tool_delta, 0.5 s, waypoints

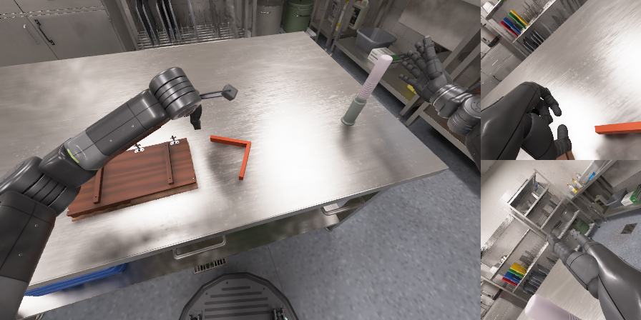R 436 284 537, -81 0 59, 59 0 81, 49, tips 69 88 87, 34 146 93, 5 157 97, -23 148 93, -49 124 82. L -123 406 429, -2 99 10, 19 11 -98, 6, tips 17 -32 107, 18 -62 108, 6 -43 74, -10 -40 66, -22 -39 60. Base. Camera 489, 1 81 58, 100 -1 0

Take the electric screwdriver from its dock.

R504449584500503500499t500500500i500500500m500500500l500500500 L500500500500500500501t500501500i500500500m500500500r500499499l500500500 B500500500
